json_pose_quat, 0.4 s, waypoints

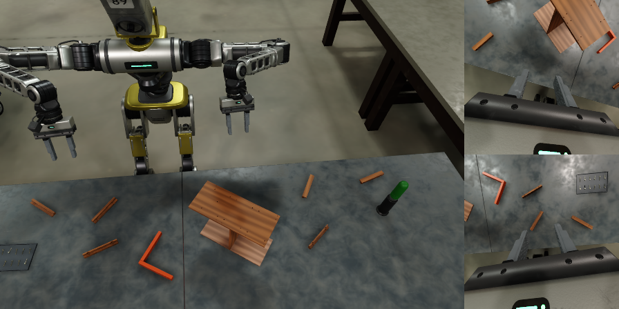R 441 -237 1063, 42 5 -91, 13 -99 0, 50. L 366 338 1064, 42 5 -91, 12 -99 1, 50. Base. Camera 1119 225 1880, -62 8 -78, 9 100 3
{"right": {"position": [0.441, -0.237, 1.063], "rotation": [0.013, -0.975, -0.062, -0.214], "gripper": 0.050}, "left": {"position": [0.366, 0.338, 1.064], "rotation": [0.010, -0.974, -0.060, -0.217], "gripper": 0.050}, "base": [0.000, 0.000, 0.000]}

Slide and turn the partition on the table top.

{"right": {"position": [0.439, -0.242, 1.063], "rotation": [0.009, -0.974, -0.059, -0.217]}, "left": {"position": [0.370, 0.334, 1.064], "rotation": [0.011, -0.975, -0.054, -0.214]}, "base": [0.036, 0.003, 0.205]}
